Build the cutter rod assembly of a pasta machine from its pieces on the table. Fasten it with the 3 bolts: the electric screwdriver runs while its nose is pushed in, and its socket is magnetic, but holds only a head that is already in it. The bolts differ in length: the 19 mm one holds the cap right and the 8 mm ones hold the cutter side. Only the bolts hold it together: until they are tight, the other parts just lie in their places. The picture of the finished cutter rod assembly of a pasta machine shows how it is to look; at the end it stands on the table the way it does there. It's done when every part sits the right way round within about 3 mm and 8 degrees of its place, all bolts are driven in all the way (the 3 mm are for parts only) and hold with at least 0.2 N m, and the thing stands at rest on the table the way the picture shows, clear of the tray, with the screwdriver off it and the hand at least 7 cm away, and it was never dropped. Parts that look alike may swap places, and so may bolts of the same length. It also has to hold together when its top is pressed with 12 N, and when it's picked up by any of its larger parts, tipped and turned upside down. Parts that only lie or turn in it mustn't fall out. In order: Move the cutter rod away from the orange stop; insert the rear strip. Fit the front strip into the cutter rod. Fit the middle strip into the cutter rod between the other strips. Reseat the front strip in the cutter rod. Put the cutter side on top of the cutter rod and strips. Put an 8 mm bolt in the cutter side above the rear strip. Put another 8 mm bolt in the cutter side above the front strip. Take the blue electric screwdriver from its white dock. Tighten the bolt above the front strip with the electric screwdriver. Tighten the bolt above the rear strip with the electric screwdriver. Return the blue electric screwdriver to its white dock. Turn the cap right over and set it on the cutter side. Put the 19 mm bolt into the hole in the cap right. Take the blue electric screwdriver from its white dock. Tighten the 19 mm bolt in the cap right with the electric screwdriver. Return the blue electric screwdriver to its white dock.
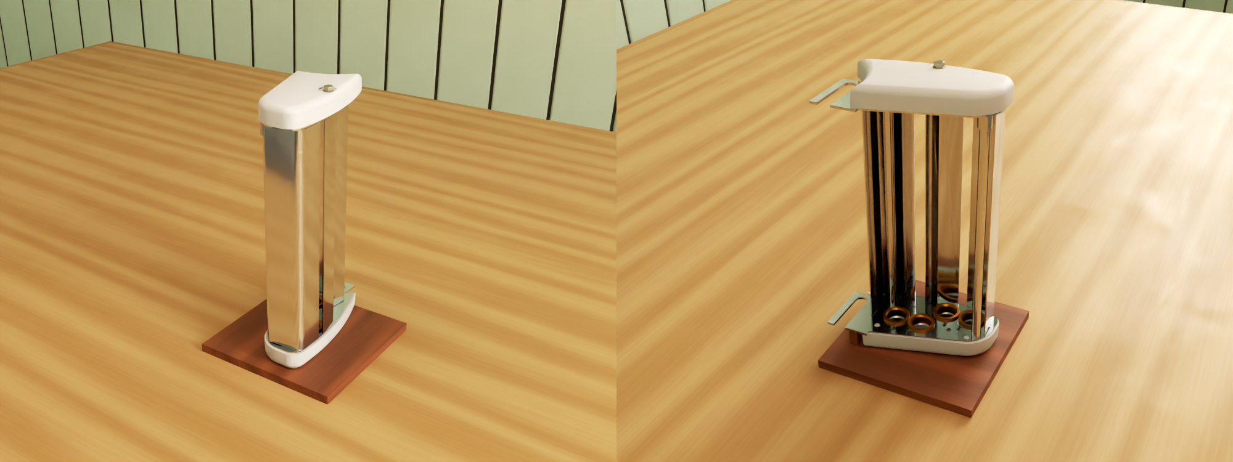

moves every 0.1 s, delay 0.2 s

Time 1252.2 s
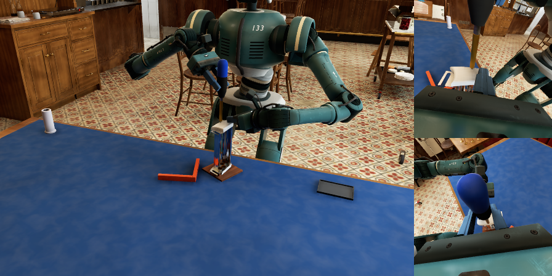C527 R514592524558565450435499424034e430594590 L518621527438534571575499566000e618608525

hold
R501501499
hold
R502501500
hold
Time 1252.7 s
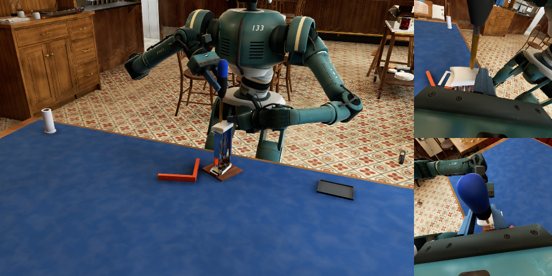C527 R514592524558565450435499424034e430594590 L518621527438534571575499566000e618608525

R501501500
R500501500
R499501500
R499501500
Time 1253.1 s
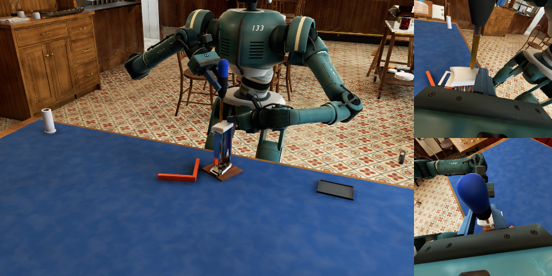C527 R514592524557565450435498424034e430594590 L518621527438534571575499566000e618608525

hold
R500501499
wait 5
R500501499
hold
hold
hold
hold
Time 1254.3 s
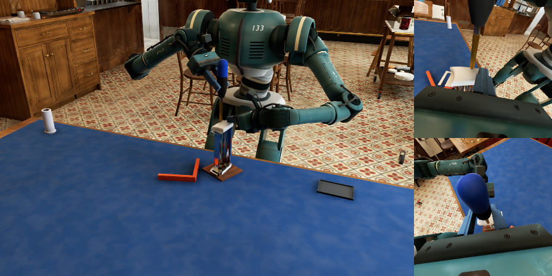C527 R514592524558565450435499424034e430594590 L518621527438534571575499566000e618608525

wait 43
R500502499
R500503499
R500504499
R500505499
R500506499
hold
R501505498
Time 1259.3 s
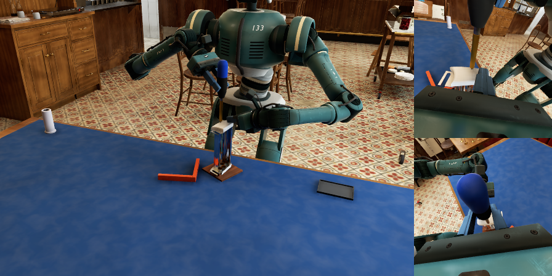C527 R514593524558565450435499424034e430595591 L518621527438534571575499566000e618608525

hold
R500504499
R500504499
hold
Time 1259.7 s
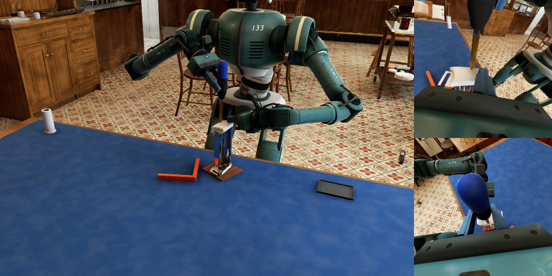C527 R514593524558565450435499424034e430595591 L518621527438534571575499566000e618608525

hold
hold
hold
R500505499
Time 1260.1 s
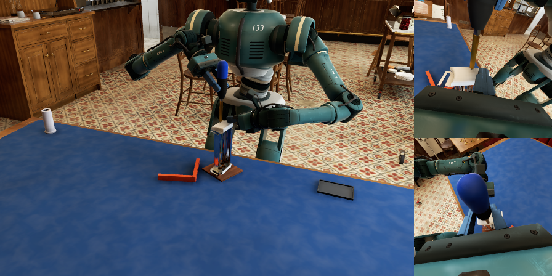C527 R514593524558565450435499424034e430595591 L518621527438534571575499566000e618608525

hold
hold
hold
hold
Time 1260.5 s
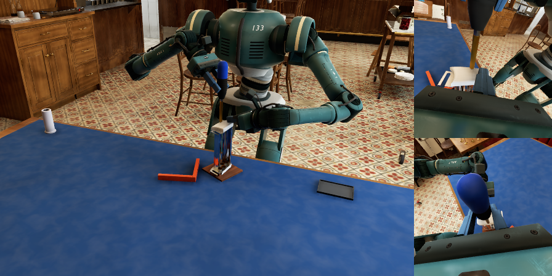C527 R514594524558564450435499424034e430595591 L518621527438534571575499566000e618608525

hold
hold
hold
hold
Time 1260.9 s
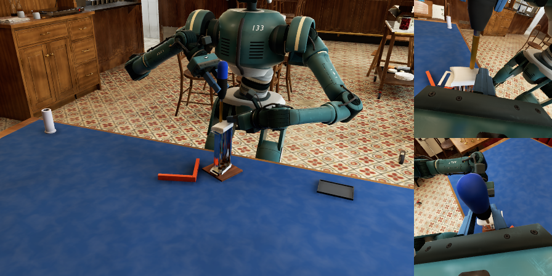C527 R514594524558564450435499424034e430595591 L518621527438534571575499566000e618608525

hold
hold
hold
hold
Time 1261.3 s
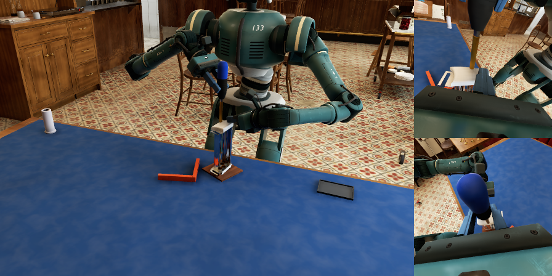C527 R514594524558564450435499424034e430595591 L518621527438534571575499566000e618608525

R500504498
hold
R500504499
hold
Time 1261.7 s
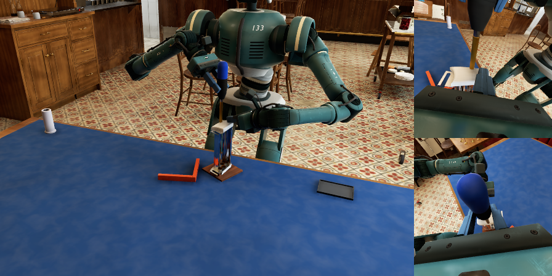C527 R514594524558565450435499424034e430595591 L518621527438534571575499566000e618608525

hold
hold
R500504499
hold
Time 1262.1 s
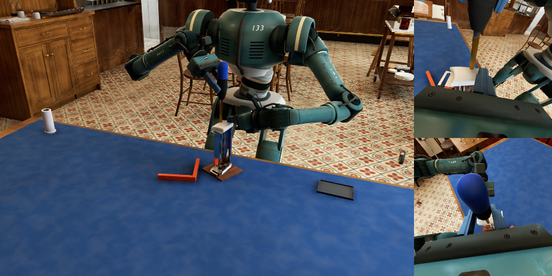C527 R514594524558564450435499424034e430596591 L518621527438534571575499566000e618608525

hold
R500504498
hold
hold
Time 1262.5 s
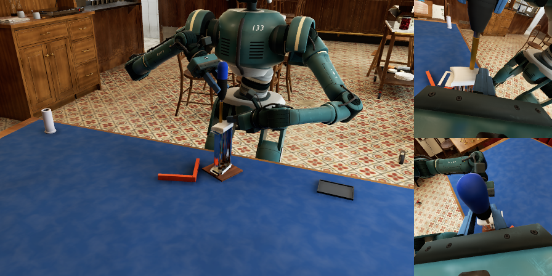C527 R514594524558564450435499424034e430596591 L518621527438534571575499566000e618608525

R500504499
hold
hold
hold
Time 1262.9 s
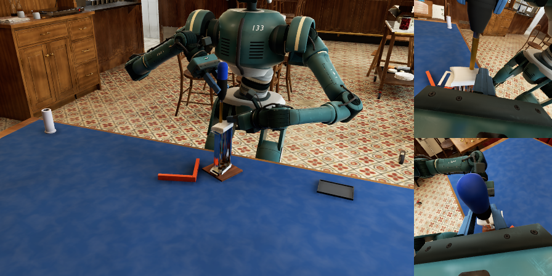C527 R514594524558565450435499424034e430596591 L518621527438534571575499566000e618608525

hold
hold
hold
R500504499
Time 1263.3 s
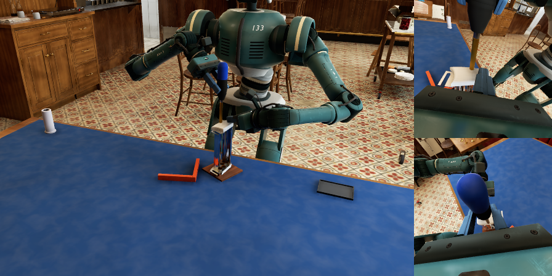C527 R514594524558564451436499423034e430596591 L518621527438534571575499566000e618608525

hold
hold
hold
R500504498
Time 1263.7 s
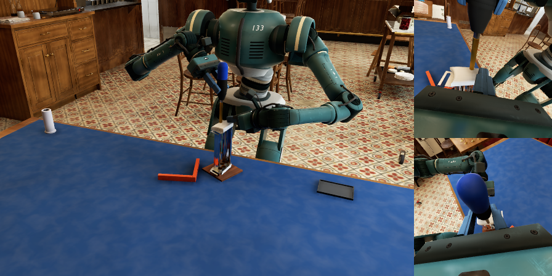C527 R514594524558564450435499424034e430596591 L518621527438534571575499566000e618608525

hold
hold
hold
R500505498
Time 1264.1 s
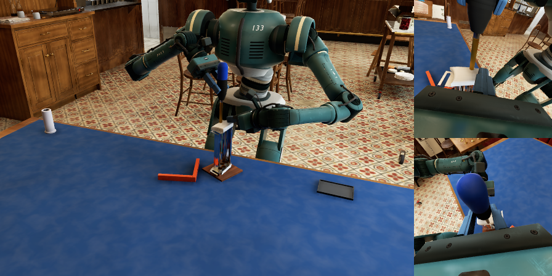C527 R514594524558565450435499424034e430596591 L518621527438534571575499566000e618608525

hold
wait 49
R500502498
R500500498
R500499499
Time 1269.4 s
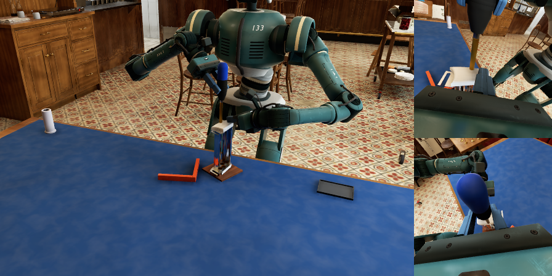C527 R514595524558564450435499424034e430596591 L518621527438534571575499566000e618608525

R500499499
R500499499
R500498499
R499498499
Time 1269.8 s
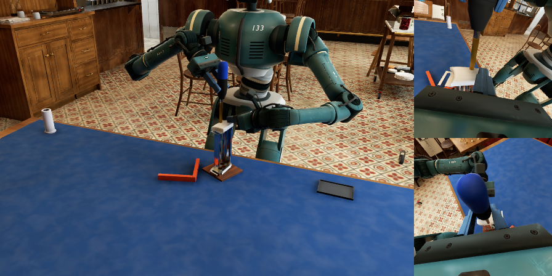C527 R514594524558565450435499424034e430595591 L518621527438534571575499566000e618608525

R499496499
R499494499
R500491499
R500489500
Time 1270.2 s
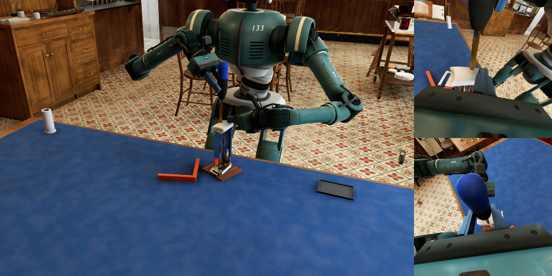C527 R514594524558565451436500424034e430595590 L518621526438534571575499566000e618608525

R500490501
hold
R500498500
hold
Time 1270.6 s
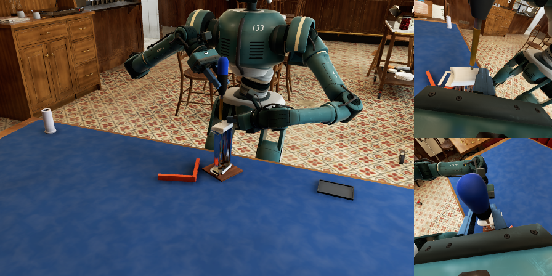C527 R514589524558565450435499424034e430593589 L518621526438534571575499566000e618608525

hold
hold
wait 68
R497491500500501500500 L504498496499500498500
R494477501500503500500 L511490489
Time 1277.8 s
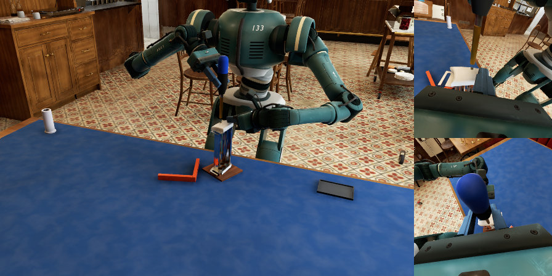C527 R514589524558565450435499424034e430593589 L518621526438534571575499566000e618608525

R482473506500506500500 L519482479499501498500
R466482513500510500500 L527482470500501498500
R452492516499514499500 L530485465500500498540
R449499516500516499500 L530487464500500500540
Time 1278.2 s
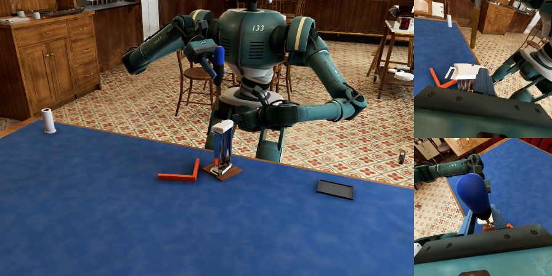C527 R506581526553565445429499430034e426588592 L526615518440537571575497566000e621603523

R449502517500518500500 L529488466500500501540
R449504517500519500500 L526490470500500501540
R448504517500520500500 L521492476500500501540
R448504517500521500500e488487552 L516494482500500501540
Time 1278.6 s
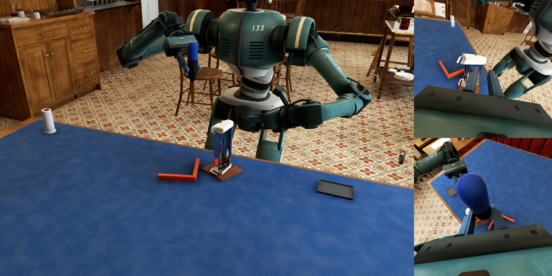C527 R484581533537564433413499451034e416587613 L539610504439536571575497566031e622598521

R447504518500522500500 L511496488500500501540
R448503518500523500500 L505498495500500501540
R447503519500524500500 L501499499500500500540
R447503520500525500500 L500500500500500500533
